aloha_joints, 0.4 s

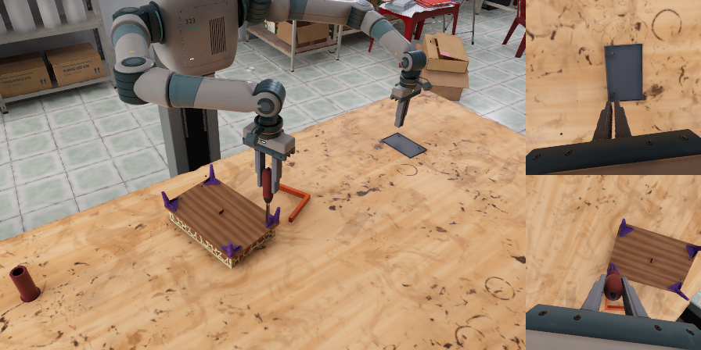R joints 92 22 -91 68 -88 90 -65, 741 -150 971, -1 1 -100, -94 -34 0, 35. L joints 64 71 -76 83 -97 78 17, 557 603 817, 0 -1 -100, 9 -100 1, 6. Torso joints 703. Base. Camera 1458 -644 1684, -66 44 -62, 55 83 0
[1.115, 1.247, -1.328, 1.450, -1.690, 1.362, 0.290, 0.05, 1.597, 0.389, -1.580, 1.183, -1.538, 1.573, -1.127, 0.27, 0.703, 0.000, 0.000, 0.000]

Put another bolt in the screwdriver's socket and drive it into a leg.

[1.115, 1.247, -1.328, 1.451, -1.690, 1.361, 0.290, 0.06, 1.590, 0.387, -1.583, 1.180, -1.543, 1.566, -1.128, 0.00, 0.703, 0.000, 0.000, 0.000]
